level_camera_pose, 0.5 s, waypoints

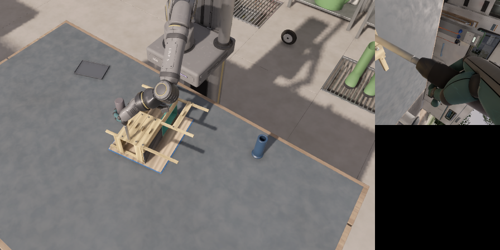R -233 884 705, -63 52 57, -60 14 -79, 0, tips 13 40 103, 18 46 103, 4 28 98. Base. Camera 1138, 1 81 59, 100 -1 0
R442721426437552557440514421000t500500500i500500500m500500500 B500500500

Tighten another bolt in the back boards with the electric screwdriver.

R442722426439557556441514421000t506525486i499481489m501496497 B501501500
